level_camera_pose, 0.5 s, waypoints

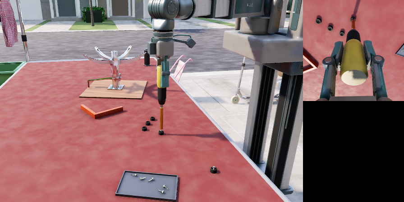R 37 260 852, 1 100 -1, 25 -1 -97, 34. Base. Camera 456, 0 36 93, 100 0 0
R509565463501600499525499403034 B500500500

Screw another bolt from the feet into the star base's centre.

R509566463501600499525499403020
